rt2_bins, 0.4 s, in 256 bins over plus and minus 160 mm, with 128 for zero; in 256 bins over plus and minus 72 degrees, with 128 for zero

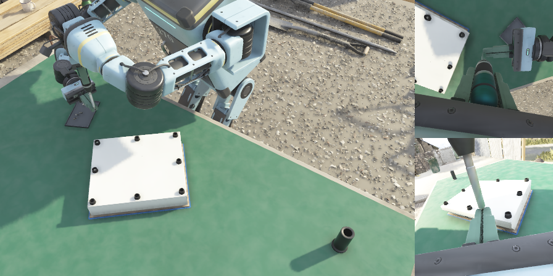R 443 -53 905, 0 99 -16, 100 0 0, 2. L 442 -42 1052, 0 -1 -100, -34 -94 0, 31. Base. Camera 745 915 1819, -43 -49 -76, -76 65 0

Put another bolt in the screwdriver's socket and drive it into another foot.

0 128 128 128 128 128 128 255 129 129 122 128 128 128 255 128 128 128
